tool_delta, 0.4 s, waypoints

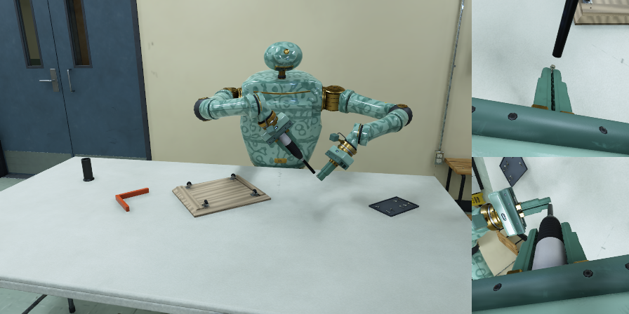R 192 363 1229, 64 76 12, -75 65 -14, 31. L 303 480 1248, -68 72 -13, -17 1 98, 2. Base. Camera 578, -1 30 95, 100 2 0

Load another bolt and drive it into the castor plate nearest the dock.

R500499509500500500469 L500500500500500500498
